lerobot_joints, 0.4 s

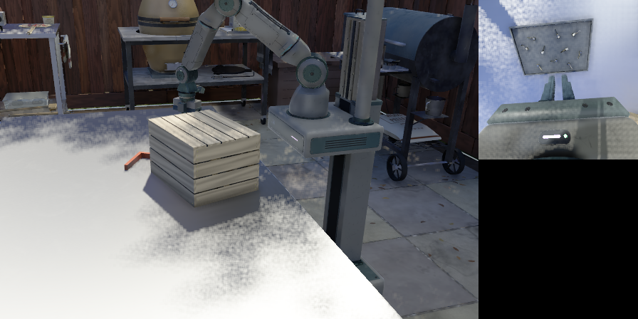R joints 24 47 -15 107 23 29 -96, 459 -289 42, 1 0 -100, -66 76 0, 13. Torso joints 529. Base. Camera 855 1555 662, -30 -88 -37, -95 31 2
{"j1.pos": 24.0, "j2.pos": 46.6, "j3.pos": -15.1, "j4.pos": 107.2, "j5.pos": 22.7, "j6.pos": 29.2, "j7.pos": -96.2, "grip.pos": 12, "t1.pos": 528.6, "forward.pos": 0.0, "left.pos": 0.0, "turn_left.pos": 0.0}

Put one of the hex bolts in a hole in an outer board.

{"j1.pos": 27.5, "j2.pos": 47.8, "j3.pos": -12.3, "j4.pos": 104.4, "j5.pos": 19.3, "j6.pos": 29.9, "j7.pos": -103.7, "grip.pos": 12, "t1.pos": 528.6, "forward.pos": 0.0, "left.pos": 0.0, "turn_left.pos": 0.0}
